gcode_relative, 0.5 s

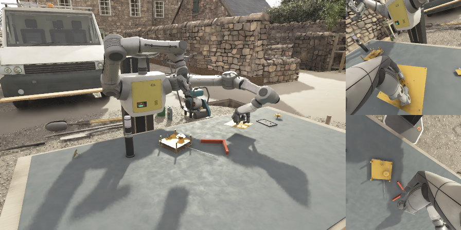R 518 87 284, 88 -3 -48, -45 27 -85, 1, tips 16 38 134, 17 64 135, 7 47 80, -11 44 71. L 588 421 65, -18 13 -97, 52 85 1, 13, tips 16 -30 122, 18 -72 124, 7 -48 72, -11 -45 63. Base. Camera 1469 -501 549, -84 43 -33, 46 89 -1

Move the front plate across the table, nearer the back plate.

T2 G91 G1 X-2.8 Y-13.0 Z1.0 A0.2 B0.2 C-19.3 S0.0
